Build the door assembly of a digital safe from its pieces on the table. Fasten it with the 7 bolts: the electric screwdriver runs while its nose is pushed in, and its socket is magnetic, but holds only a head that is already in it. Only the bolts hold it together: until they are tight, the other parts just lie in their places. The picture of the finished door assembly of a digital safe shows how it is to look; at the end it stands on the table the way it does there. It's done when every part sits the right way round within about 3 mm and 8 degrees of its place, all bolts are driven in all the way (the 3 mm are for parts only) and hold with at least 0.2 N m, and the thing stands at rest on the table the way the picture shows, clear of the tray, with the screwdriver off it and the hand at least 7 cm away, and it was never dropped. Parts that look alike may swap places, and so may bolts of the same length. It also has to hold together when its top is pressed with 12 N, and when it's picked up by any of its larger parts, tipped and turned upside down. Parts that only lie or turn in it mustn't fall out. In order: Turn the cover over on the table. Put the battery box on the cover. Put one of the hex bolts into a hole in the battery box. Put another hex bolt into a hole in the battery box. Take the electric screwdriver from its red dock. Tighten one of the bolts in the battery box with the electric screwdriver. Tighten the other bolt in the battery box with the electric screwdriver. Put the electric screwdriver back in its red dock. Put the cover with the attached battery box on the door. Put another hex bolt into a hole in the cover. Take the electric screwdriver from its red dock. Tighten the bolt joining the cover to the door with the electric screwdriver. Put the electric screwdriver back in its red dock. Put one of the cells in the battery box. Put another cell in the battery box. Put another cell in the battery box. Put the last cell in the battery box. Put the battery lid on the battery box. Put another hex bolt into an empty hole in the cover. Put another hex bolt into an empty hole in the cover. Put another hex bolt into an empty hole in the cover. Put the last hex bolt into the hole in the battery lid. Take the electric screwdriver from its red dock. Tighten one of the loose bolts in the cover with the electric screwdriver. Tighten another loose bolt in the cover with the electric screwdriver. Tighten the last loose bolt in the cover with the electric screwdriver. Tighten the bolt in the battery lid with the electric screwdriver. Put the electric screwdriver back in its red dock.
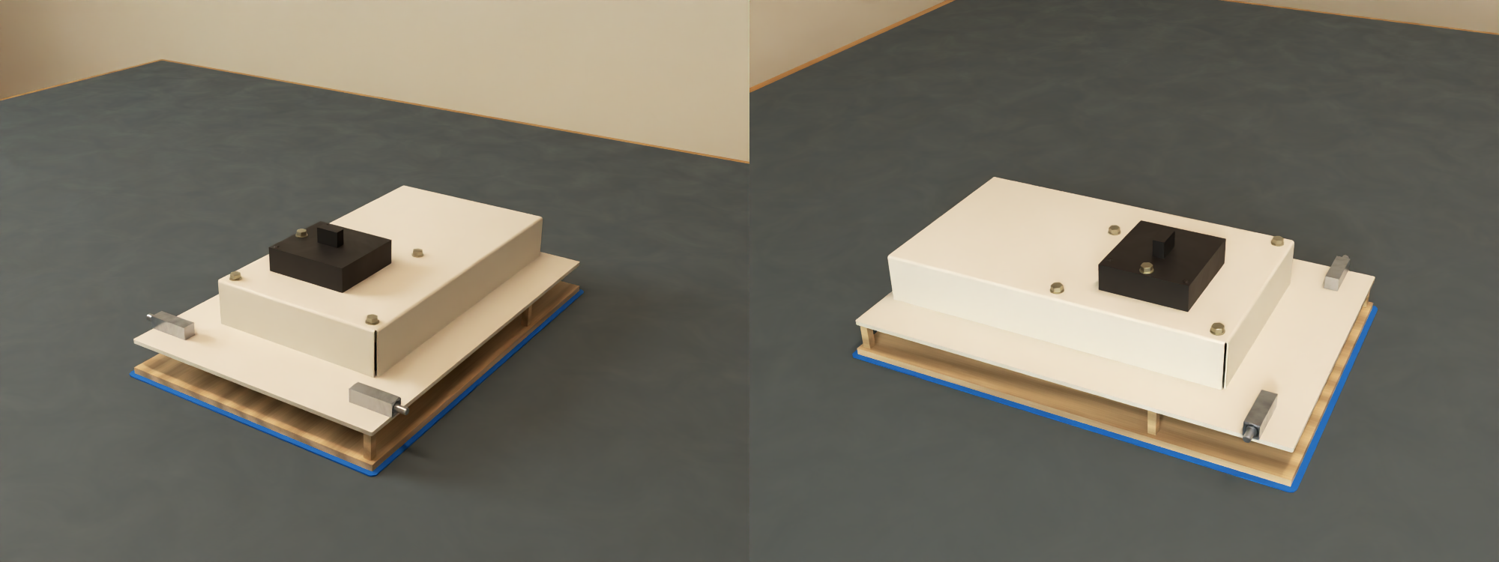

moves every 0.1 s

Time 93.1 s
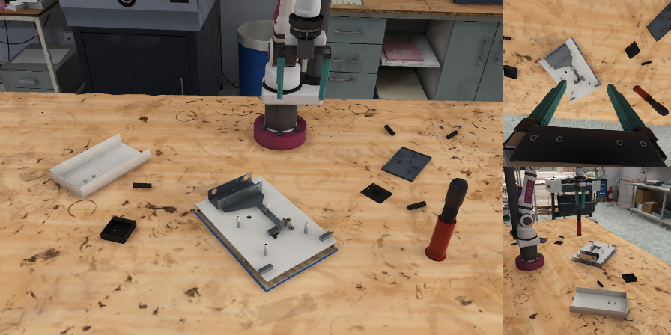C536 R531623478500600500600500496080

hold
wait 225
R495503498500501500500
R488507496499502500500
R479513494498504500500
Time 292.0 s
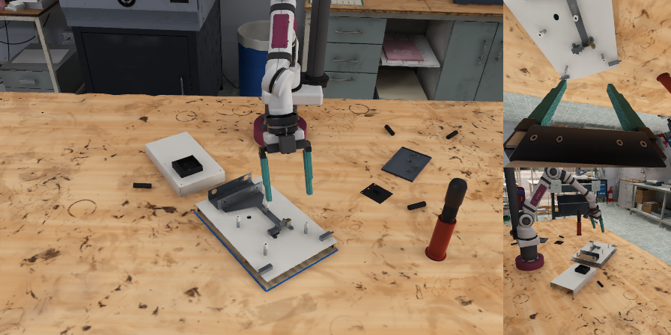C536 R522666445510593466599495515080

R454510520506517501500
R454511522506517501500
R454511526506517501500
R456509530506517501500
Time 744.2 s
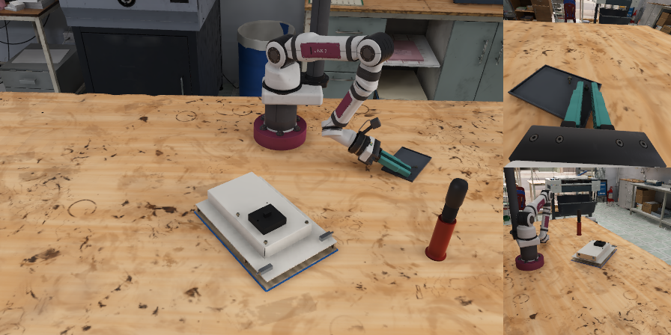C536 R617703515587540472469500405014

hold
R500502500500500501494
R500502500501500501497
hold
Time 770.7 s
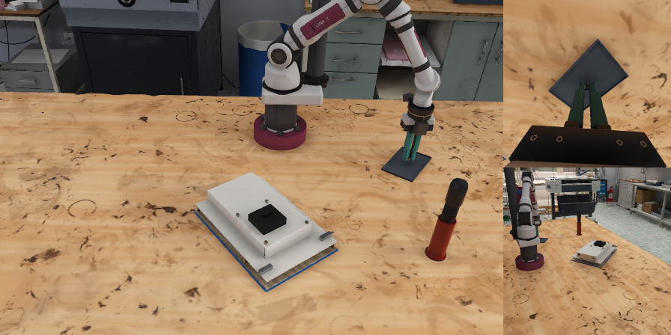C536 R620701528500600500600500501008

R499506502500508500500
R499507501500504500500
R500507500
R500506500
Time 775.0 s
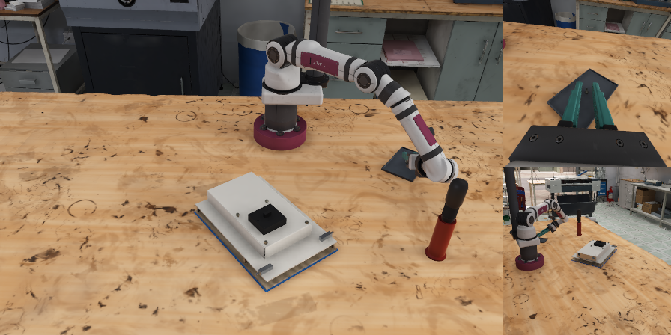C536 R620697527503544590600500496019

R500504500504501500500
R500502500502500500500
R500501500
hold
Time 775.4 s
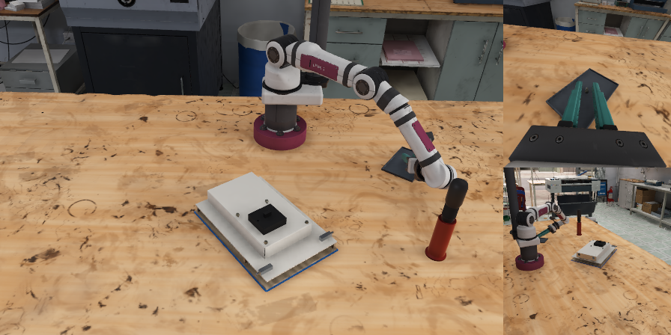C536 R620698527504541591600500496019

hold
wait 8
R500501501501500500495
R501504502501499500500
R501507504500498500500
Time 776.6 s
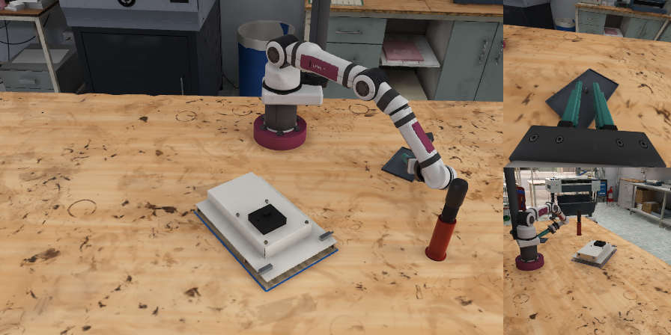C536 R620698527504541591600500496019

R500509504
R500508503500499500500
R500507502
R500506501
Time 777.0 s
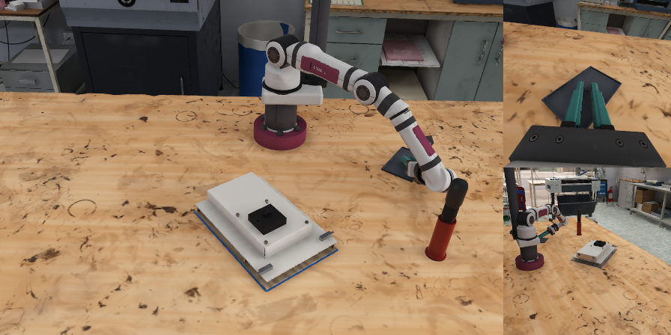C536 R620702528501541591600501498014

R500505501
R500504501
R500503500
hold
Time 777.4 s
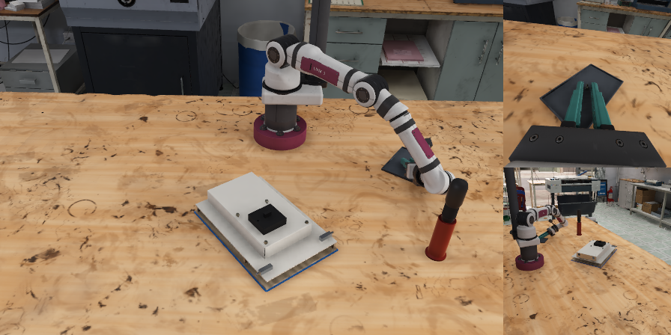C536 R620703529501541591600500498014

R500501500
hold
R500501500500500500494
hold
R500501500499500500494
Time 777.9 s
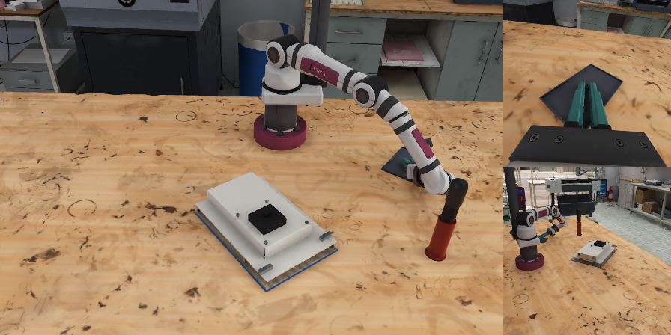C536 R620703529502540591600500498009

R500501500499500500497
hold
R500501500500500500497
R500501500500500500497
R500501500500500500497
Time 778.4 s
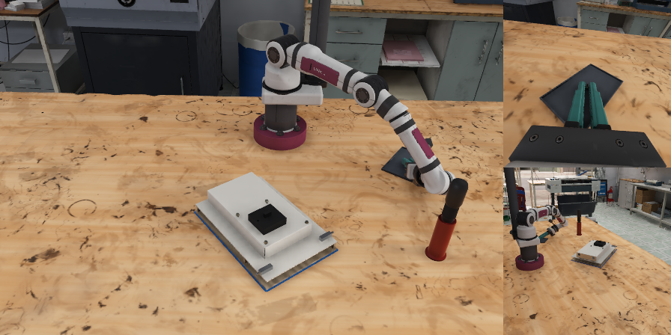C536 R620703529501541591600500498008

R500501500500500500497
R500501500500500500497
R500501500499500500497
R500501500499500500497
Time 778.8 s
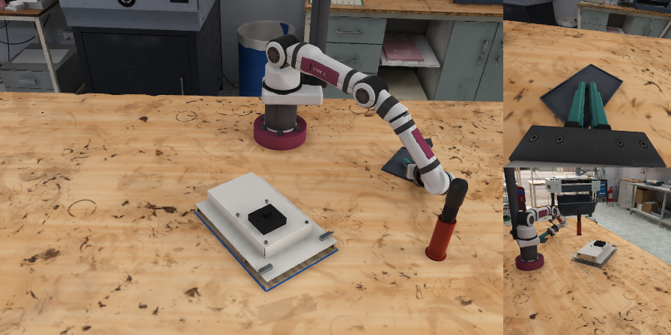C536 R620703529501541591600500498008

R500501500500500500497
hold
hold
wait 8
R500500500
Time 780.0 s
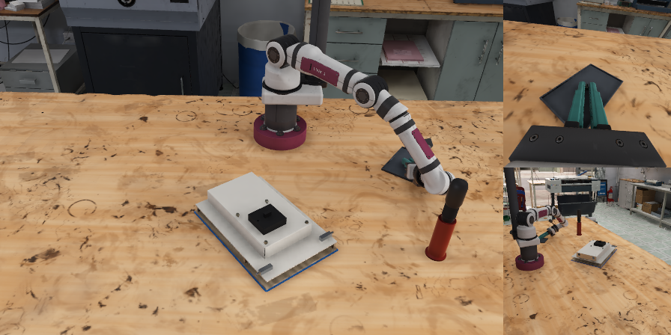C536 R620703529501540591600500498008

R500494500
R499487499499500500500
R494483494498501500500
R488484488495503500500
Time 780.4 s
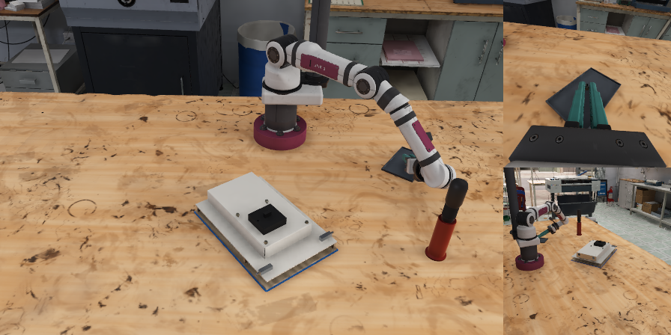C536 R618698527503543590600500496008

R480488479492506499500
R473492472489507499500
R468493469487508500500
R465493468486509501500
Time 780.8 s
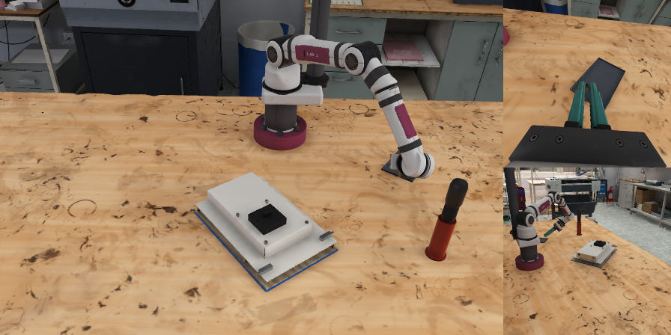C536 R607694515515557581599497484008

R465494467485509502500
R466494468485509502500
R466493468486509503500
R465492468486509504500
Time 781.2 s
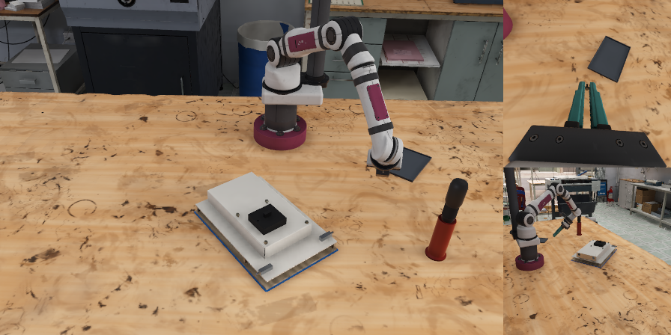C536 R594692503523571566596495472008

R465492468486509504500
R465492469486509505500
R465492470486509506500
R464493470486510507500
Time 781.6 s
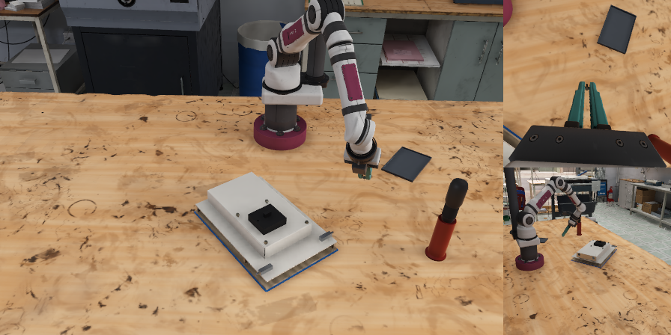C536 R578688490526584547591494460008

R462493469486510508500
R461492468487510508500
R461492467488509508500
R459492468488509509500
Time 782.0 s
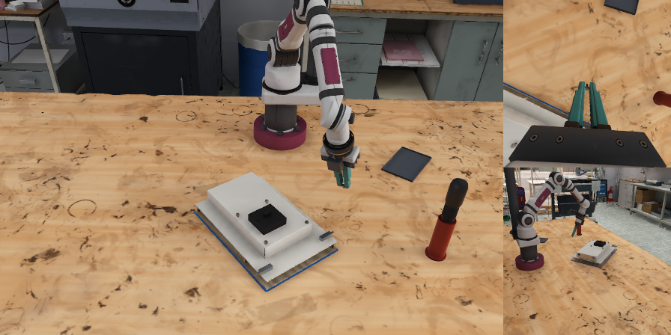C536 R560684475521595524584495447008

R458492469488510510500
R458492469489509510500
R458493470490509510500
R457493472490509510500
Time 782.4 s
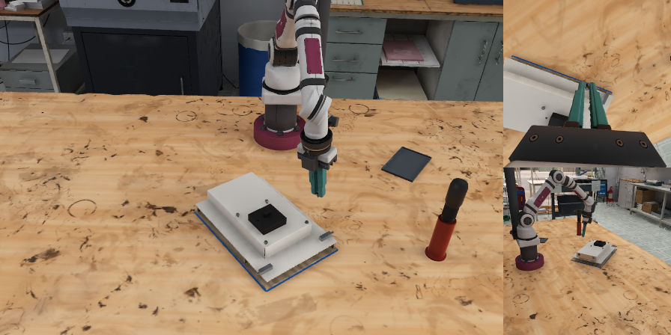C536 R544681464512599509578496437008

R456492473491508510500
R456491473492508510500
R455492474492508511500
R455492476493508511500
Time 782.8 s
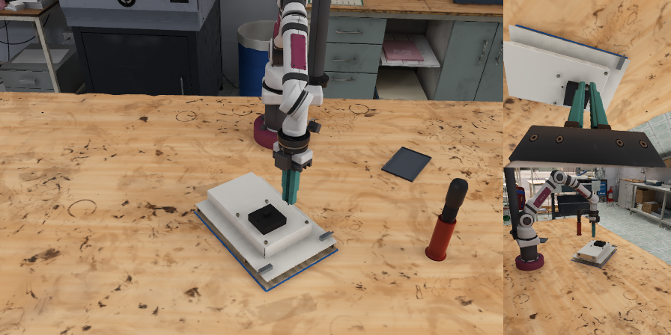C536 R525677454499600497570499429008

R458493479494508510500
R462495482495506509500
R471501486496504507500
R481509490497503504500
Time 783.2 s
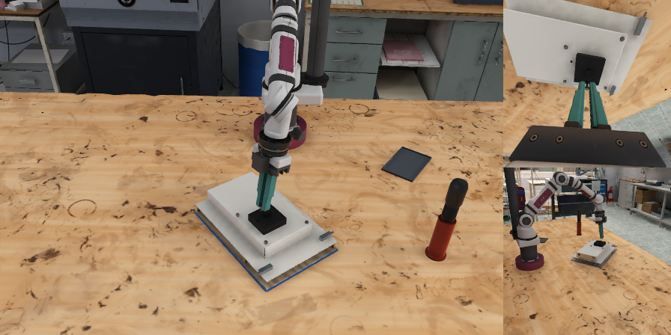C536 R509675446487599491563501423008

R491513494
R497512498499501501500
R499508500
hold
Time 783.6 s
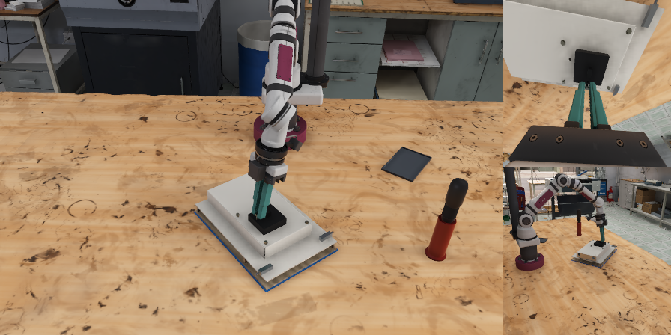C536 R507680445485598489562501422008

R500500499
R500500499
hold
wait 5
R500501500
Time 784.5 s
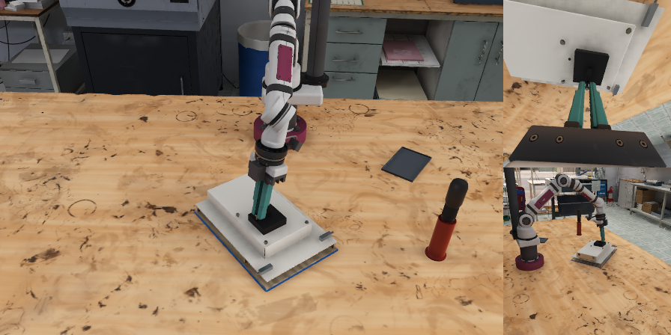C536 R507680445485598489562501422008

R500502500
R500503500
R500503500
R500502500
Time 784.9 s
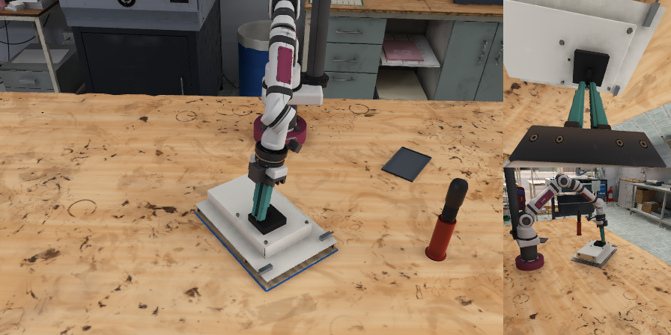C536 R507681445485598489562501422008

R501502500
R501502500
hold
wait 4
R500502500
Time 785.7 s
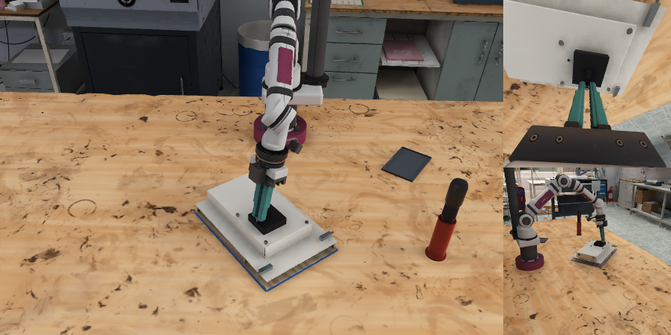C536 R507682445485598489562501421008

hold
hold
hold
hold
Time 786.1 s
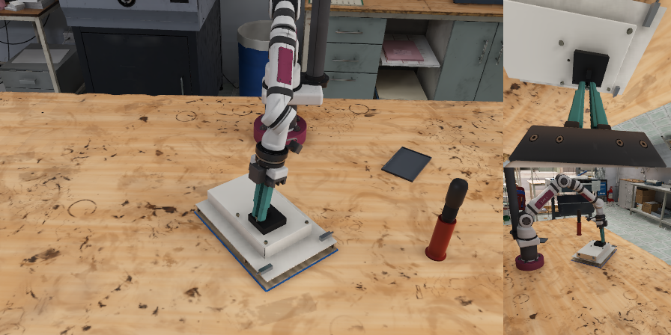C536 R507682445485598489562501421008

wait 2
R500501500
R500500500
R500499500
hold
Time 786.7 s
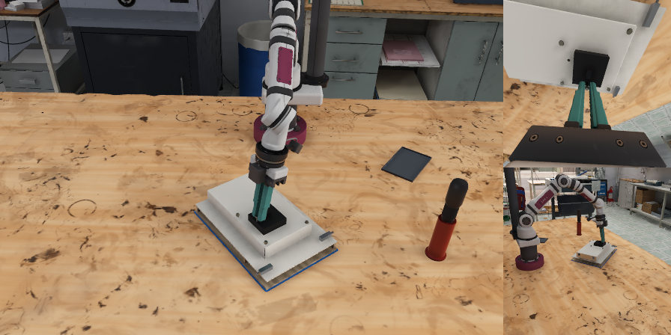C536 R507682445485598489562501422008

R501499501
R502500501
R502501501
R500502500
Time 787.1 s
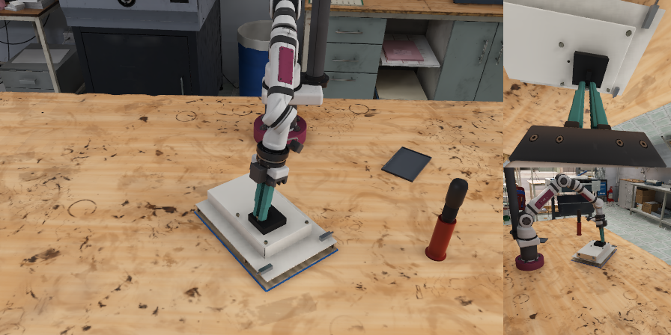C536 R508682445485598489562501422008

R500503500
hold
R500501500
hold
hold
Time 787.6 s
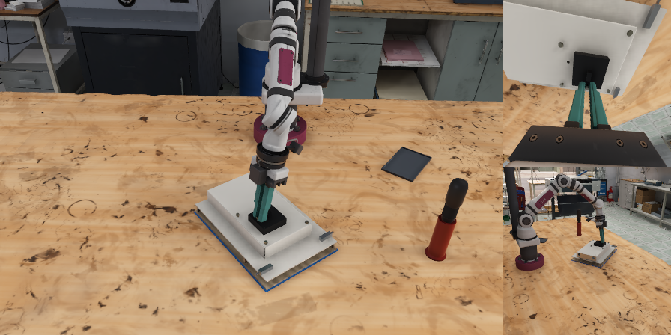C536 R508682445485598490562501422008

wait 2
R500500500501500499500
R500500500501500498500
hold
R500500500500500499500
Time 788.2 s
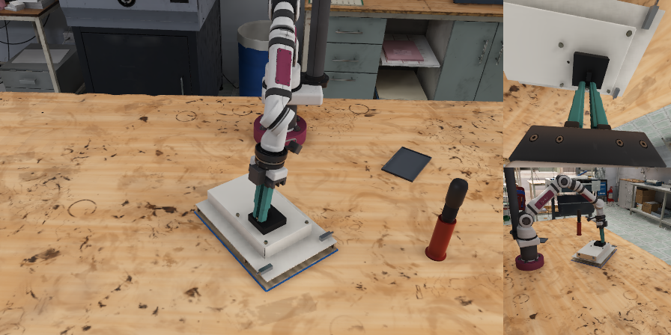C536 R508683445487599490562501422008

hold
hold
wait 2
R500502500
hold
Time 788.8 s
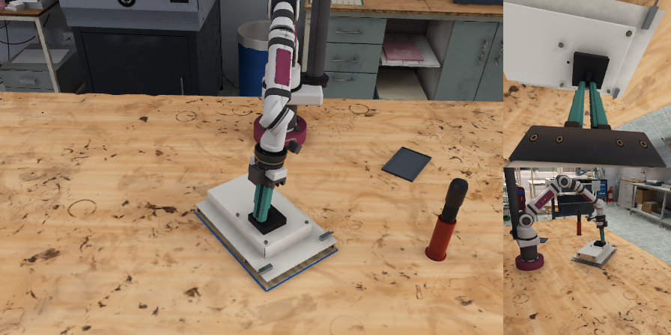C536 R508683445487599490562500422008

R500502500
R500502500
R500502500
R500502500
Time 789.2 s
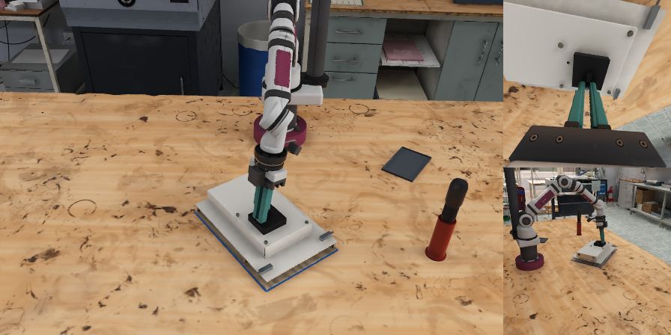C536 R507684445487599491562501422008

hold
hold
hold
hold
R500501500500500500514
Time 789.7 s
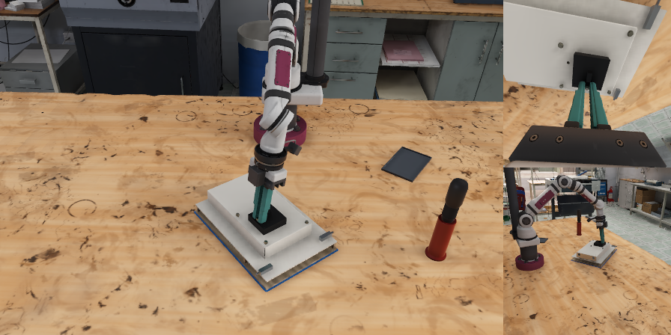C536 R507684445487599490562501422008

R500501500500500500507
hold
hold
hold
hold
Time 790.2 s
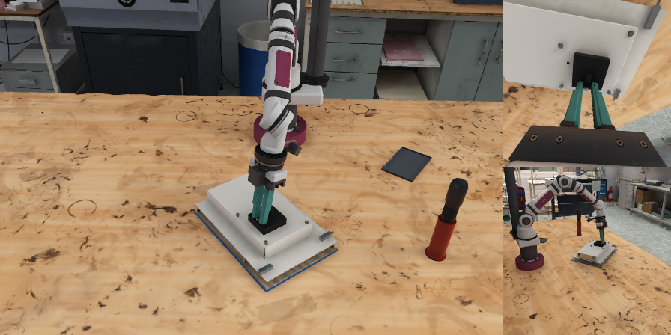C536 R507684445487599490562501422015

hold
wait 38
R500495500
R500487500
R503480500500499500500
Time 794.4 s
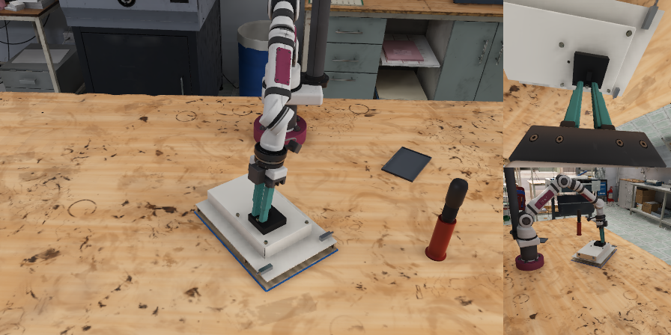C536 R507681445487599490562500422015

R507475501500498500500
R514470501499497501500
R521466501498495501500
R528464501497494501500
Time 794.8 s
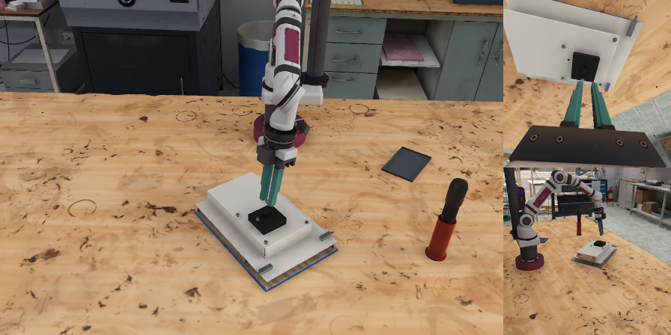C536 R513669445486598488566500425015

R532465501496493502500
R536468500496491502500
R539472499496490502540
R543476498496490502540
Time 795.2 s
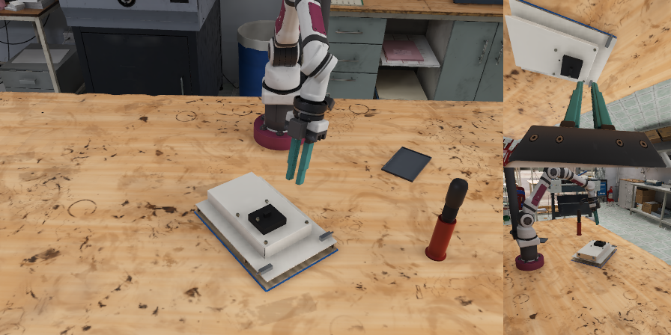C536 R528654445485597480575498434015

R546479499495490502540
R547483499495489502540
R547486499495489502528
R548488499495489502500
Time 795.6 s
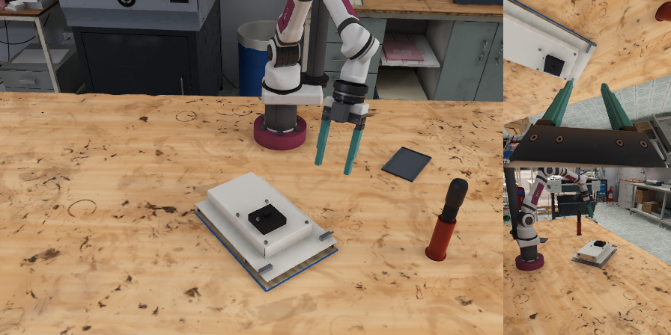C536 R548646444485594470584497446061

R549489498494489501500
R549490498494488501500
R548490499495488502500
R549491500495488502500
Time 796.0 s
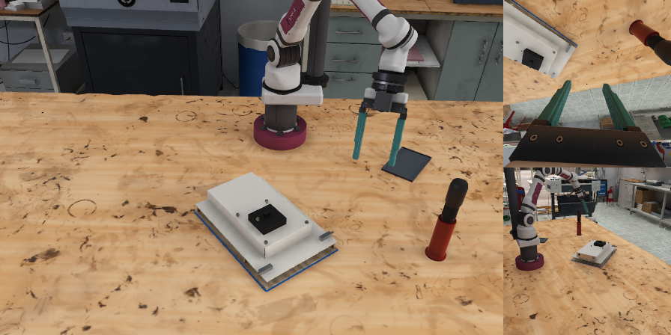C536 R569641444487591461592496461062

R550492500494489502500
R550495500494489502500
R550499500494488502500
R549506499494488502500
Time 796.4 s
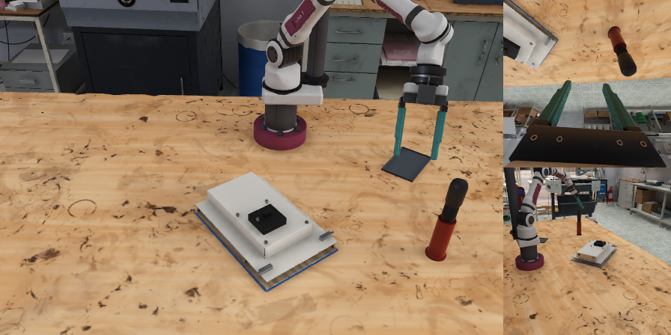C536 R591639444490587451597498477062

R547514499494489502500
R542519499495490501500
R535522499496491501500
R525521499497493500500
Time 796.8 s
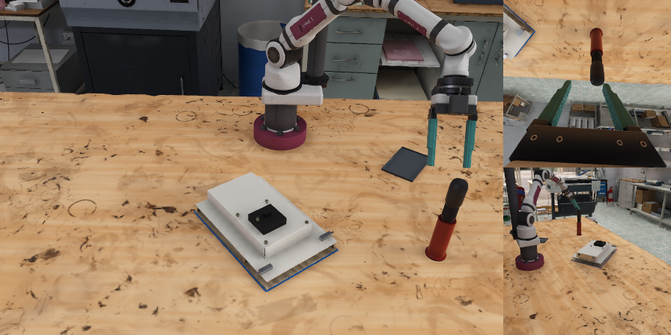C536 R609646444495583444600500491062

R516516499498496500500
R509510499499498500500
hold
R501501499
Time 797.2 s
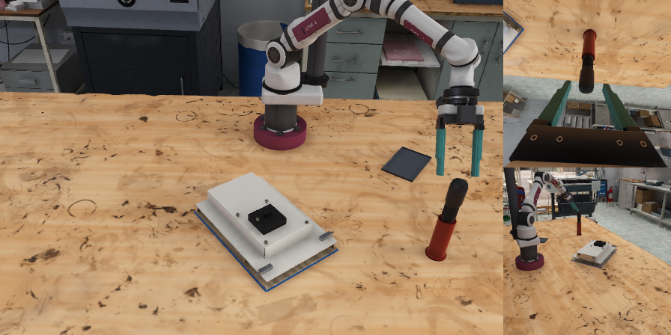C536 R613650443497582443600501495062

hold
hold
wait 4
R499505497
R499510493
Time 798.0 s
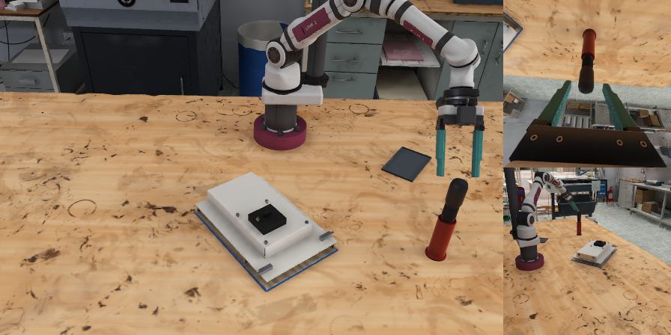C536 R613651443497582443600500495062

R499515490
R499519488500499500486
R500517488
R500513491
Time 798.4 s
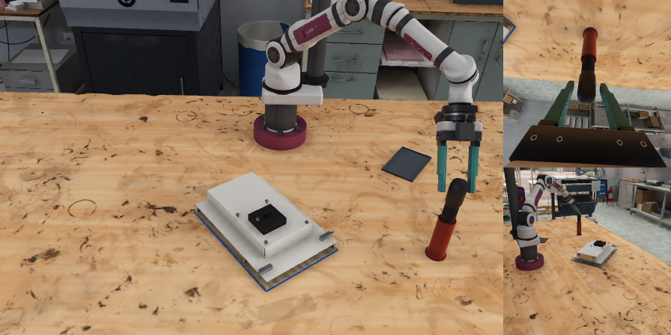C536 R613658438497582443600500496051

R500510493
R500508494
R500506496
hold
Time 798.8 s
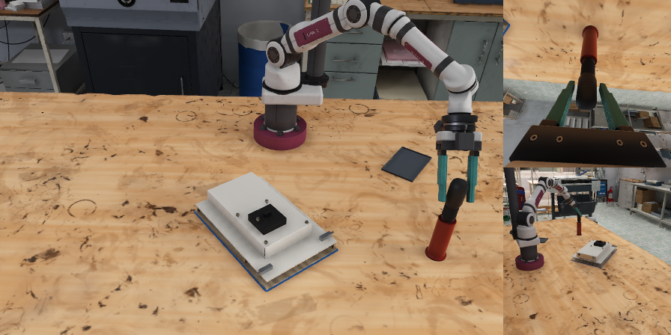C536 R613662435497582443600500496048

R499501500
R499500500500500500460
R500500500500500500460
R500500500500500500460
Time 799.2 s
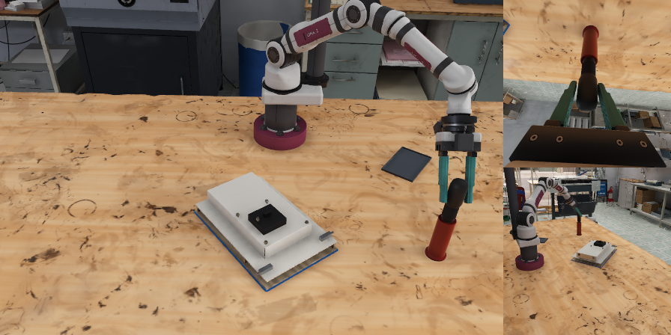C536 R612662435497582443600500496041

R500500500500500500490
R500500500500500500490
R500500500500500500490
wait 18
R500499500
R500493500
R500485500
R500475500
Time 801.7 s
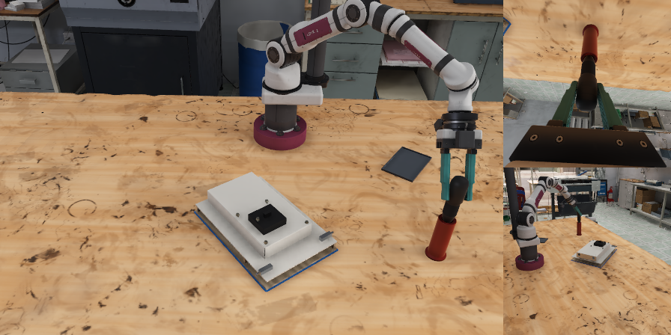C536 R612660435497582443600500496036

R500467500
R500459500
R500453499
R501451499
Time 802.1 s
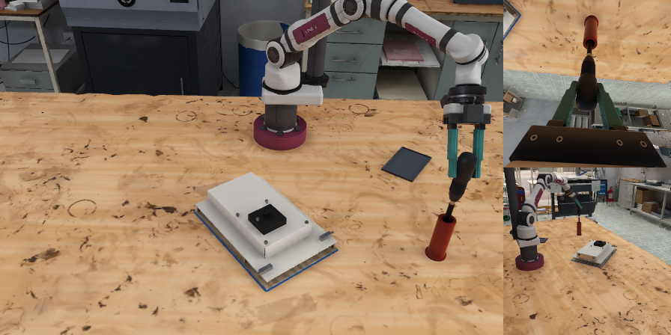C536 R612643435497582443600500496036

R499453498
R485466498499503500500
R468482497499505500500
R457494496500506500500
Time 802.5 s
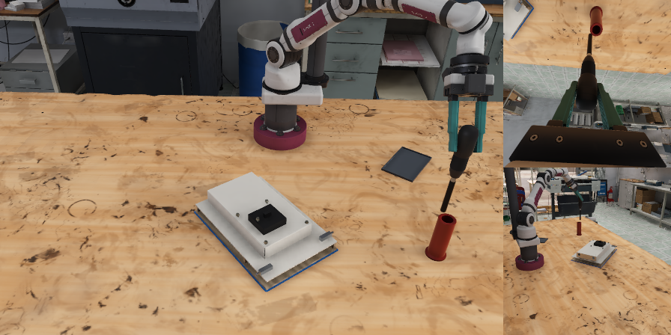C536 R608629435496582443600500493036

R452501496500507500500
R450505497500508501500
R449506497501508501500
R449505497501508501500
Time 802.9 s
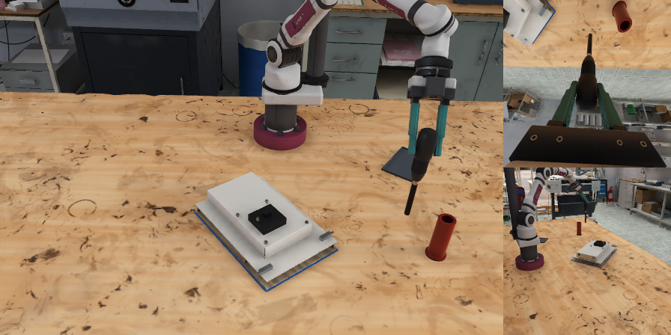C536 R585630433490582443598500482036

R449505498500508500500
R450504497500508500500
R451504496500508501500
R451503496500508501500
